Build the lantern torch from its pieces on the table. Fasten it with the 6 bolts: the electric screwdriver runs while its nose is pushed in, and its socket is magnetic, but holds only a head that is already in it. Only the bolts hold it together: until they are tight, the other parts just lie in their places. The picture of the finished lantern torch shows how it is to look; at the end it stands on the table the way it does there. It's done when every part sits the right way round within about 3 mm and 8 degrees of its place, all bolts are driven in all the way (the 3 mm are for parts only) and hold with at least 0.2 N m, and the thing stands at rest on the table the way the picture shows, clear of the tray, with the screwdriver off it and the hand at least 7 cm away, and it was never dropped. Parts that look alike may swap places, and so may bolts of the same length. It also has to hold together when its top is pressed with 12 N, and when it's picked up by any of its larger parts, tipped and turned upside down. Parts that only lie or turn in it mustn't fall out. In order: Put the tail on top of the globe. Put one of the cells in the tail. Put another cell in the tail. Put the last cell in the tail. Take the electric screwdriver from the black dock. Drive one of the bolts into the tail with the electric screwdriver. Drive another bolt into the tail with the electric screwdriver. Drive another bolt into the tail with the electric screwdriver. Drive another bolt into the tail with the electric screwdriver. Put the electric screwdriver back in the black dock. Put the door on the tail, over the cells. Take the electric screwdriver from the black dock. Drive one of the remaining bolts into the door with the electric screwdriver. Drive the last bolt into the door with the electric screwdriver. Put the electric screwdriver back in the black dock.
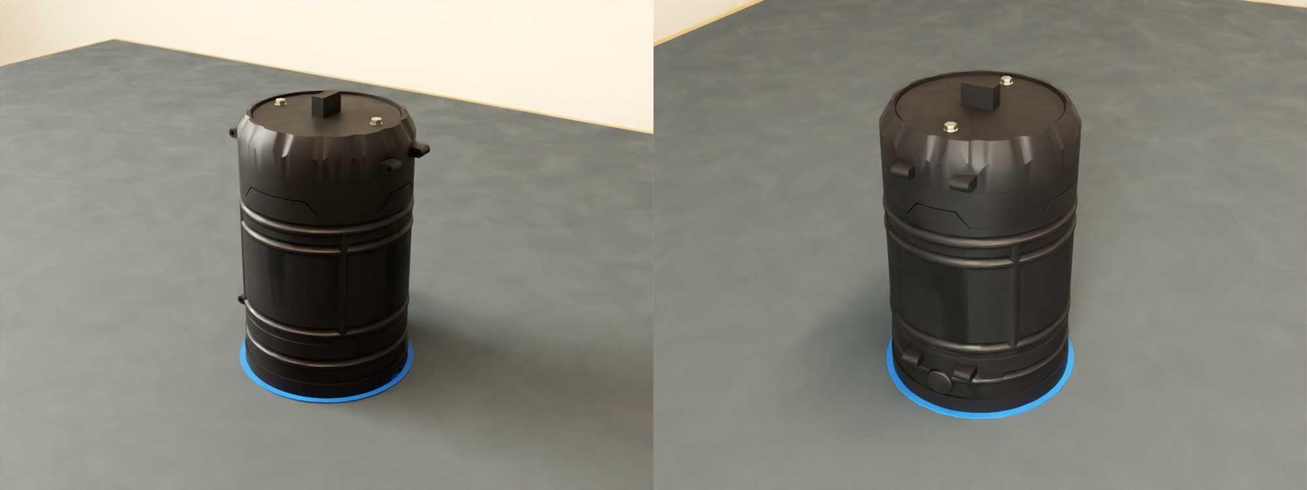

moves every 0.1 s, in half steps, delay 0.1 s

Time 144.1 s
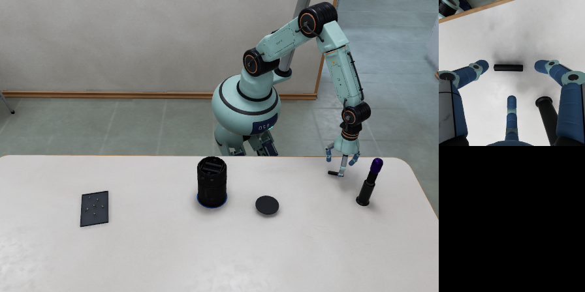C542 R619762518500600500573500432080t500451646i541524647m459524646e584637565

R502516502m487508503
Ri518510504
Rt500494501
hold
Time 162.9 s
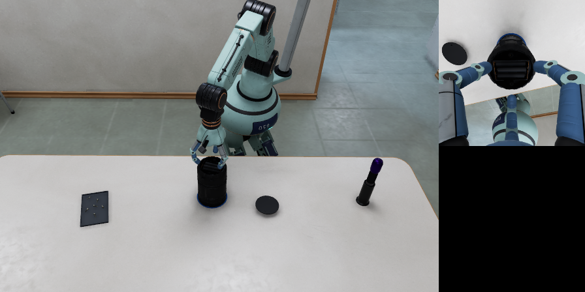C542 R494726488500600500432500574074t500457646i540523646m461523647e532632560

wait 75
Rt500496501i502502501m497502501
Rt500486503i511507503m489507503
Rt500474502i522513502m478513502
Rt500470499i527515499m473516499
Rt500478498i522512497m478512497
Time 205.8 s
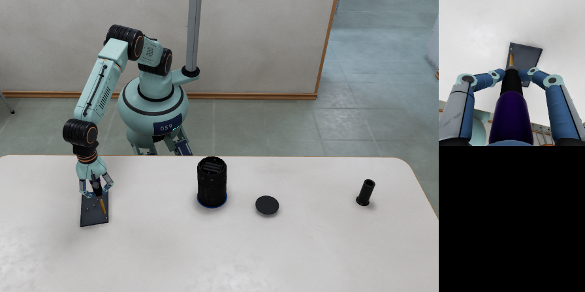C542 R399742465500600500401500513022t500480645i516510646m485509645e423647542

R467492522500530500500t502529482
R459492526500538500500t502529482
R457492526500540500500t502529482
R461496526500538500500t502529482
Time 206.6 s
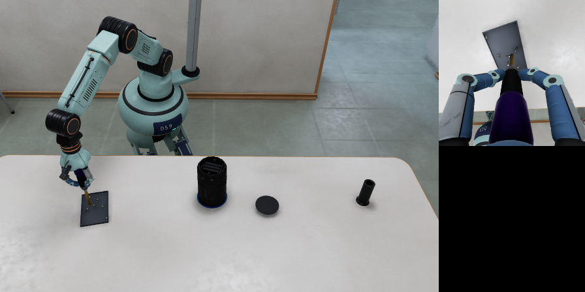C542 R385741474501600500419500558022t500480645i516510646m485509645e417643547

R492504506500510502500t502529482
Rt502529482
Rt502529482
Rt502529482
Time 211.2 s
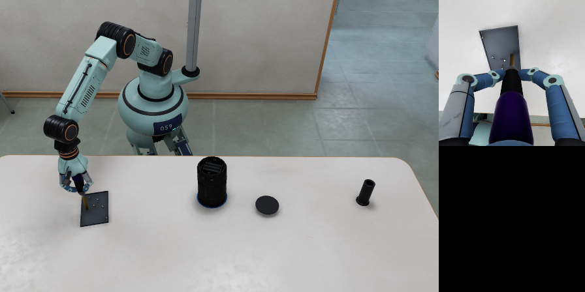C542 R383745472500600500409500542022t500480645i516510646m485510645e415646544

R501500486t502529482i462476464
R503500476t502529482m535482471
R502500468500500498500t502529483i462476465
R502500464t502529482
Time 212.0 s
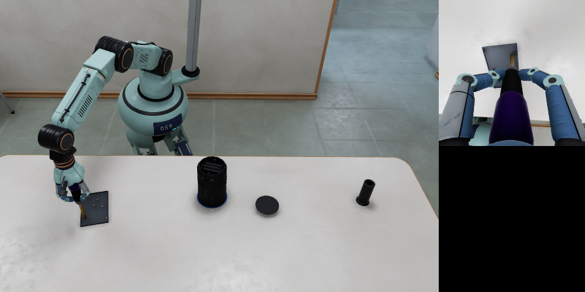C542 R383745461501600501408500540022t500480645i516510646m485510645e413656538

R491500486498470500500t502529482i462477465
R491500488500474500500t502529482
R493500486500484500500t502529482
R494500490500492500500t502529482i461476464
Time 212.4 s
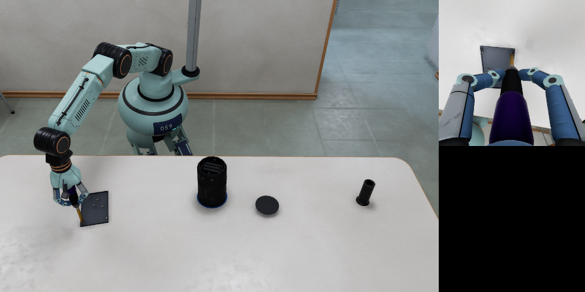C542 R381745458501600500403501522022t500480645i516510646m485510645e411660536

Rt502529482
R498498498498500502500t502529482i461476462
R502494500t502529482i462476464
R502488508t502529482m535482471
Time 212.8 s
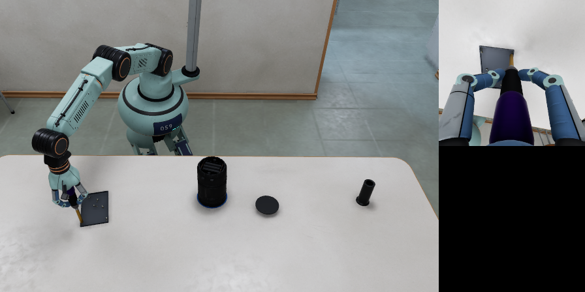C542 R381745457501600501402501519022t500480645i516510646m485509645e411662535

R495484520t502529482i463477465
R493484524498500500500t502529482i463477466
R495492516t502529482
Rt502529482i462477465
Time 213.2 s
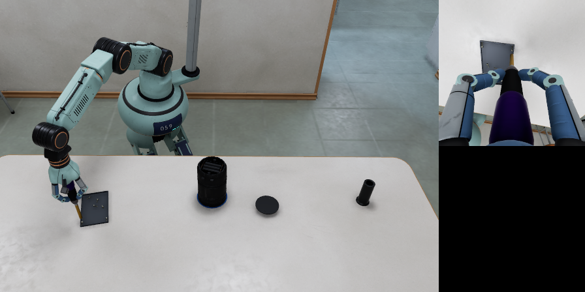C542 R380742461501600500402501519022t500480645i516510646m485510645e411657538

R500498500t502529482
Rt502529482
Rt502529482
Rt502529482
Rt502529483i462477466
Rt502529483
Rt502529482
Rt502529482i462476465
Rt502529482
Rt502529482
Rt502529483i463477466
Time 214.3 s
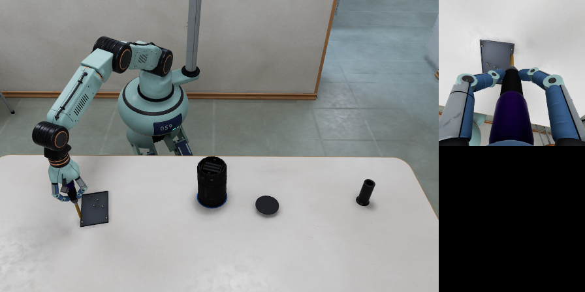C542 R380742461501600500402501519022t500480645i516510646m485510645e411656538

R500498502t502529483
R502496508496498498500t502529483
R503496516488498493500t502529482i462477465
R505498530477498489500t502529482
R504502544469496484500t502529482
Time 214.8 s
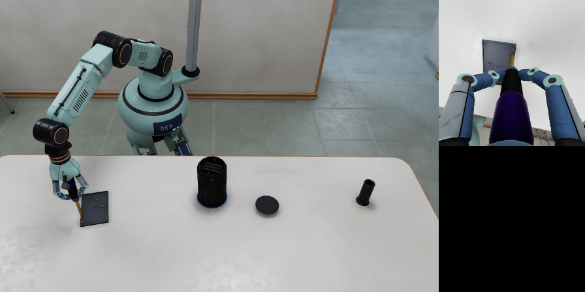C542 R380742463504600494402505518022t500480645i516510646m485510645e412653541

R503506554463494480500t502529483m534482472
R503512556459494480500t502529483
R505516554459494480500t502529482
R508520550461494482500t502529482
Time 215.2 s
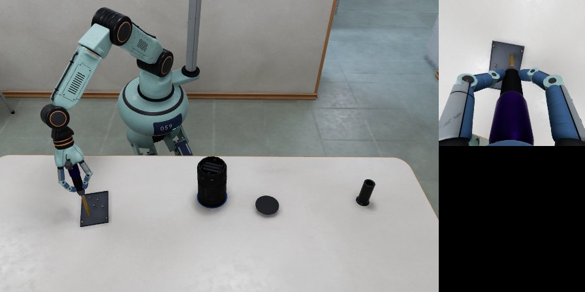C542 R382744473518592466403523510022t500480645i516510646m485510645e411638553

R508528548461496482500t502529483i462476465
R508532544461496482500t502529483
R508534540461494482500t502529483
R506536536461494484500t502529482
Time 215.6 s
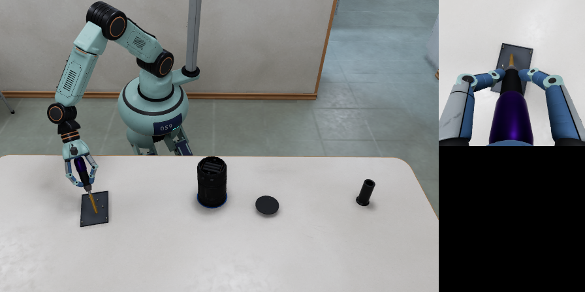C542 R384750483531575442407537498022t500480645i516510646m485510645e406636558

R506536532463496486500t502529482i463476465
R505536528467498486500t502529482
R503532522473498489500t502529483
R503524516478498493500t502529483
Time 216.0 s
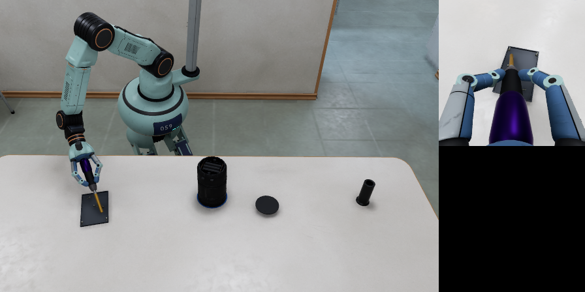C542 R385757489539554425411544485022t500480645i516510646m485510645e395644555

R502516510486498495500t502529483
R500510506492500498500t502529482i462476464
Rt502529482
Rt502529483
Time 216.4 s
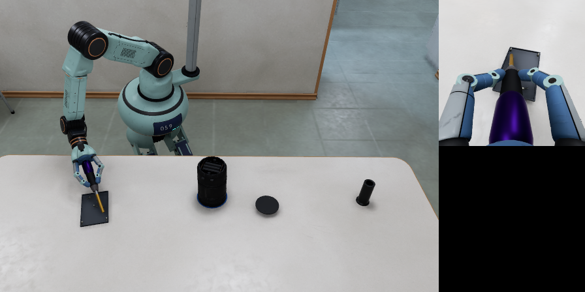C542 R385760491541545421413544480022t500480645i516510646m485510645e389651553

Rt502529483i463476465
Rt502529482
Rt502529482
Rt502529482i462475464
Rt502529482
Rt502529482
Rt502529482i463476465
Rt502529482
Rt502529482
R504502498t502529482
R510506492t502529482i463475464
R512508491t502529482
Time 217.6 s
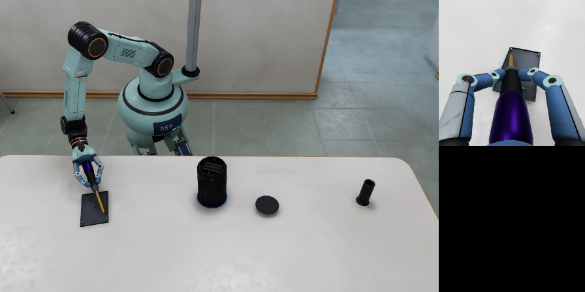C542 R386761491541545421413544480022t500480645i516510646m485510645e389651552

R510508492t502529482
R510506492t502529482i463476466
R510502492t502529482i463476467
R508502492t502529482
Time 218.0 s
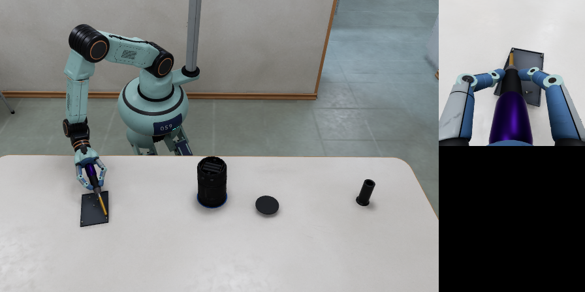C542 R388762489541545420413545480022t500480645i516510646m485510645e390653550

R504500494t502529483
R502500496502498500500t502529483
Rt502529482
Rt502529482
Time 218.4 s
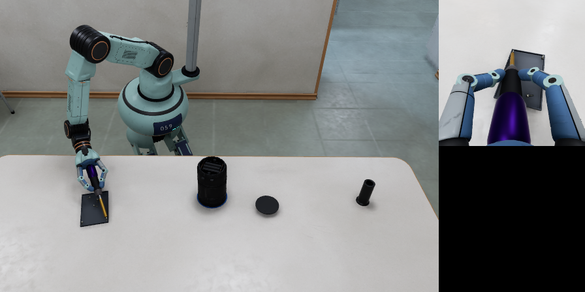C542 R389763487540545420413544481022t500480645i516510646m485510645e391653550

Rt502529482i463476467
Rt502529483
Rt502529483
Rt502529482
R502500498t502529482
R502500496t502529482m533481472
R502500494t502529483
R502498494t502529483
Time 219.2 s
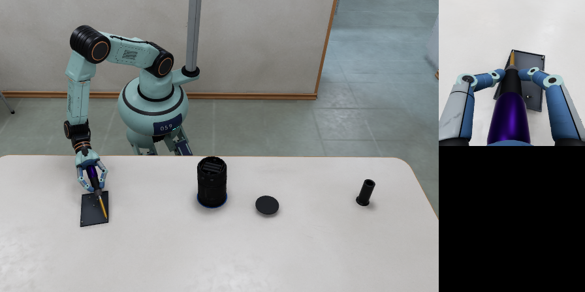C542 R389763487541545420413544480022t500480645i516510646m485510645e392653549

R502498496t502529483
R500500502500500500500t502529483
Rt502529482
Rt502529482i463476466
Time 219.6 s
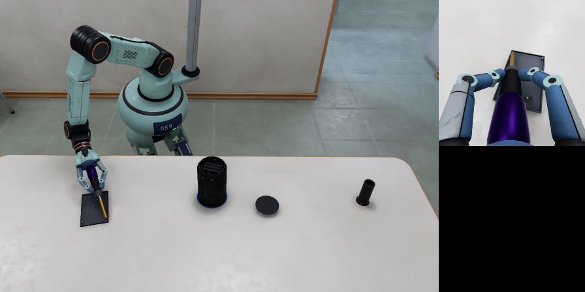C542 R389763486540545420413544481022t500480645i516510646m485510645e392653549

Rt502529482
Rt502529482
Rt502529482
Rt502529482
Rt502529482
Rt502529482
Rt502529482
Rt502529482
Rt502529482
Rt502529483m533482473
Rt502529483
Rt502529483
Rt502529483
Rt502529482
Rt502529482
Rt502529482
Rt502529483
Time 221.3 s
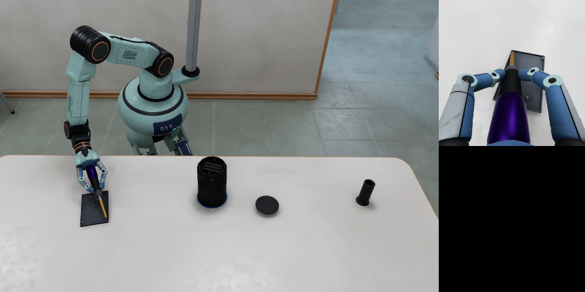C542 R389763486541545420413544480022t500480645i516510645m485510645e392653549

Rt502529483
Rt502529482
Rt502529482
Rt502529482
Rt502529482
Rt502529482
Rt502529482
Rt502529482
Rt502529482
Rt502529482
Rt502529482
Rt502529482
R502498500t502529482
R502498500504502492500t502529482
R502500498511508485500t502529482
R502500498513510479500t502529483i464475467
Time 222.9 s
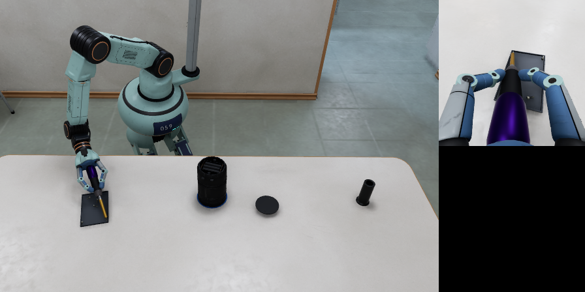C542 R389762486541545420414548483022t500480645i516510645m485510645e392653549

R504500498513512475500t502529483
R502500500513514475500t502529482
R502500500513514475500t502529482i464476467
R502500500513512475500t502529482
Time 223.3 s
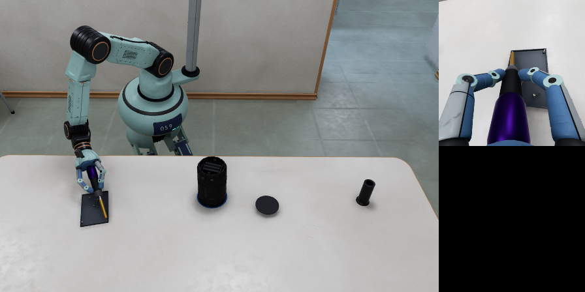C542 R390762486541545420424564497022t500480645i516510646m485510645e392653549

R502500498513512475500t502529482
R502500498513512475500t502529482
R502500498513512475500t502529482
R502500498515514477500t502529482
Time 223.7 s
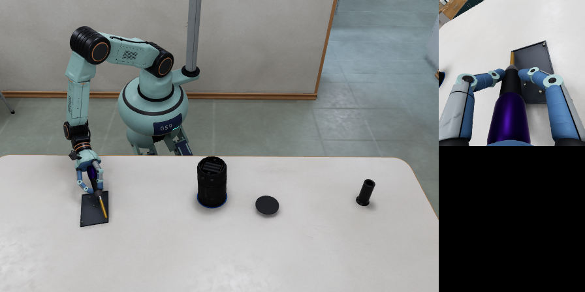C542 R390762486542544420438578510022t500480645i516510645m485510645e391654549

R502500500513512479500t502529482
R502500500509508484500t502529482
Rt502529482
Rt502529482
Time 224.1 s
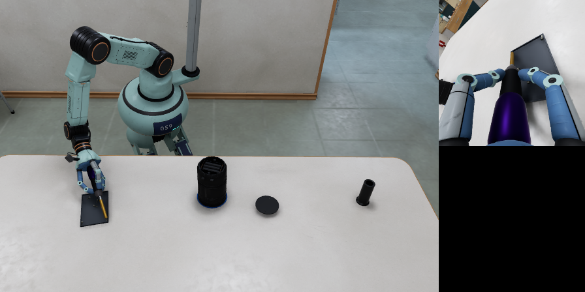C542 R390762486542543420451585520022t500480645i516510645m485510645e392654549

Rt502529482
Rt502529482m532481473
Rt502529482
Rt502529482
Rt502529482
Rt502529482
Rt502529482
Rt502529482
Rt502529482
Rt502529482
Rt502529482
Rt502529482
Rt502529482
Rt502529482
Rt502529482
Rt502529482
Rt502529482
Rt502529482
Rt502529482
Rt502529482
Rt502529482
Rt502529482
Rt502529482
Rt502529482
Rt502529482
Rt502529482
Rt502529482
Rt502529482
Rt502529482
Rt502529482
Rt502529482
Rt502529482
Rt502529482
Rt502529482
Rt502529482
Rt502529482
Rt502529482
Rt502529482
Rt502529482
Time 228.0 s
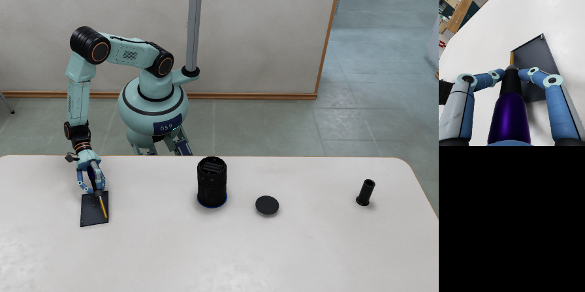C542 R390762486542543420451585520022t500480645i516510645m485510645e392654549

R498498500t502530482
R496494502t502530482
R496488504t502529482i463475465
R498476502506500502500t502529482
R500464498510498506500t502529482i463475466
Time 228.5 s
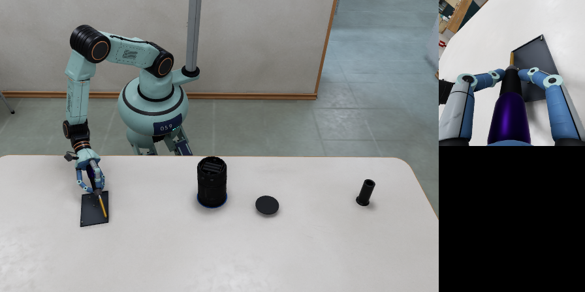C542 R390761486542544421451584521022t500480645i516510645m485510645e392653550

R508452492515496515500t502529482
R517442485523494521500t502529482
R523436477533492528500t502530482
R527436471537490530500t502529482
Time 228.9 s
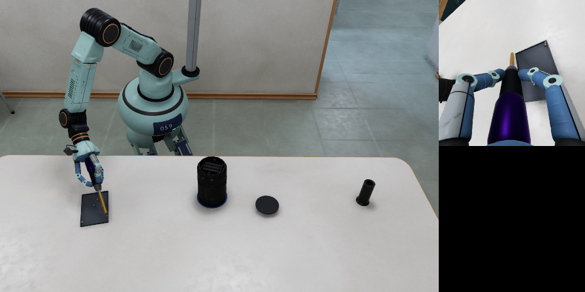C542 R392750484538560430440574530022t500480645i516510645m485510645e401640555

R530436467537490530500t502529482i463475465
R528440467535490530500t502529482
R528444463535488528500t502530482
R530450461535488526500t502530482
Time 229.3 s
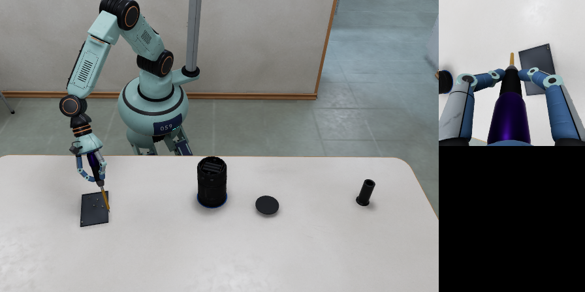C542 R398738478527584452423548541021t500480645i516510645m485510645e417629562

R530458459537488526500t502529482i463475464
R530466459537488524500t502529482
R528472461535488524500t502530482
R526478465531490520500t502530482i463475465
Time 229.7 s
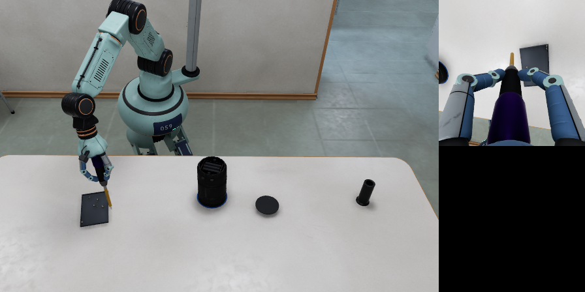C542 R404730470513597479412521543021t500480645i515510645m485510645e424631558

R521486471527492517500t502530482
R517492479521492513500t502530482
R513494485516494509500t502530482
R508496490508496504500t502530482
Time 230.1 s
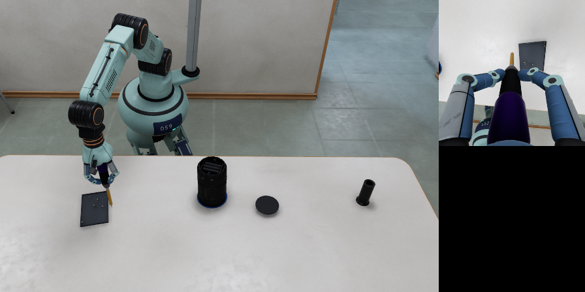C542 R408727465503600497408504540021t500480645i515510645m485510645e427640548

R504498496t502530482
R502500500502500500500t502530482
Rt502530482
R500498500t502530482
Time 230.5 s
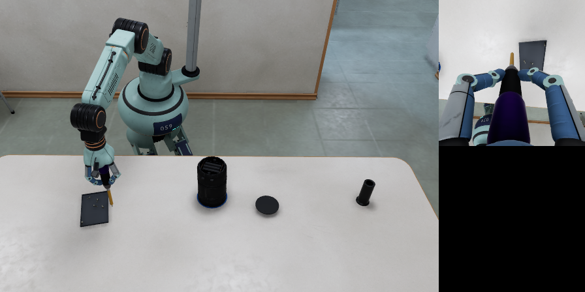C542 R409727464500600501408500539021t500480645i515510645m485510645e427643545

Rt502530482
Rt502530482
Rt502530482
Rt502530482
Rt502530482
Rt502530482
Rt502530482
Rt502530482
Rt502530482
Rt502530482
Rt502530482
Rt502530482
Rt502530482
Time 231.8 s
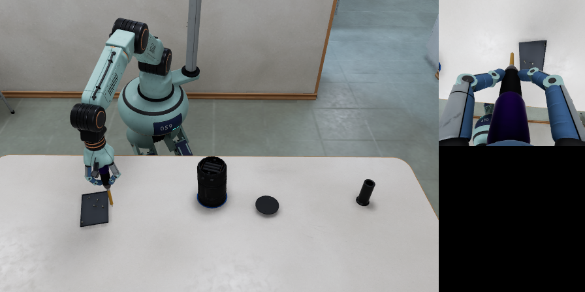C542 R409727464500600501408500539021t500480645i515510645m485510645e427643545

Rt502530482
Rt502530482
Rt502530482
Rt502530482
Rt502530482
Rt502530482
Rt502530482
Rt502530482
Rt502530482
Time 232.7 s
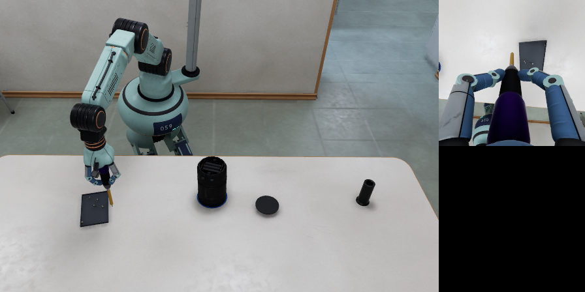C542 R409727464500600501408500539021t500480645i515510645m485510645e427643545

Rt502530482
Rt502530482
Rt502530482
Rt502530481
Rt502530481
Rt502530481
Rt502530482i464475465
Rt502530482
Rt502530481
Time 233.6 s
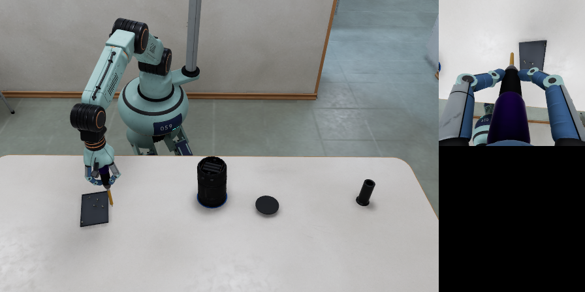C542 R409727464500600501408500539021t500480645i516510645m485510645e427643545

Rt502530482
Rt502530482i464475466
Rt502530482
Rt502530482
Rt502530482
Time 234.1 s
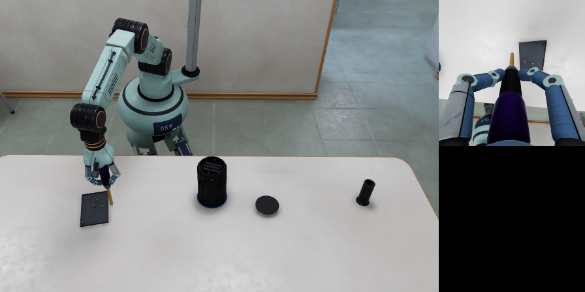C542 R409727464500600501408500539021t500480645i516510645m485510645e427643545

Rt502530482
Rt502530482
Rt502530482
Rt502530482
Rt502530482
Rt502530482
Rt502530482
R508496502t502530482
R518490503498498500500t502530482
R536482506498496500500t502530482
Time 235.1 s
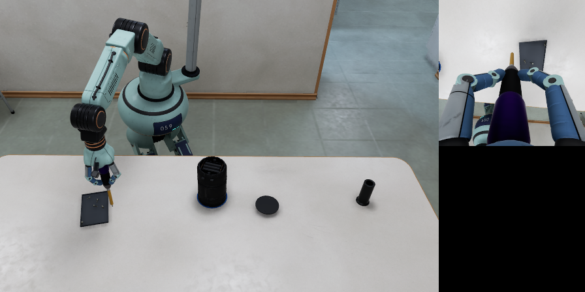C542 R410727464500600501408500539021t500480645i516510645m485510645e427643546

R552474511500494500500t502530482m532481473
R565468515502490500500t502530482
R575464516502486500500t502530481
R581462516500484498500t502530481
